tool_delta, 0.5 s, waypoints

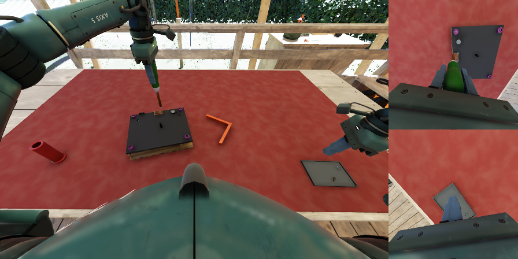R 454 381 225, -19 98 0, 42 8 90, 0. L -155 252 471, 0 100 0, -4 0 -100, 34. Base. Head 0 50. Camera 475, 0 77 64, 100 0 0

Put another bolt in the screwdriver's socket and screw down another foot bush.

R395523528490481514500 L500500501500500500466 B500500500 E500500
